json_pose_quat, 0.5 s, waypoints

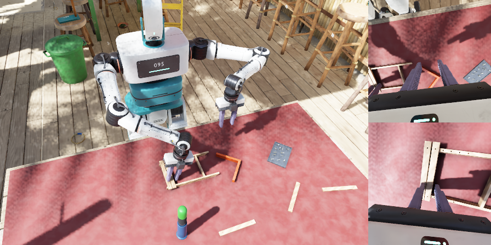R 510 -52 33, 0 -22 -98, 0 98 -22, 30. L 370 279 167, 1 0 -100, 0 100 0, 49. Base. Camera 1228 -253 1186, -65 23 -72, 32 95 1
{"right": {"position": [0.510, -0.052, 0.033], "rotation": [0.002, -0.002, -0.994, 0.112], "gripper": 0.030}, "left": {"position": [0.370, 0.279, 0.167], "rotation": [0.004, 0.001, 1.000, 0.000], "gripper": 0.049}, "base": [0.000, 0.000, 0.000]}

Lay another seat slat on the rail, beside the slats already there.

{"right": {"position": [0.502, -0.057, 0.078], "rotation": [0.001, -0.002, -0.994, 0.105], "gripper": 0.035}}
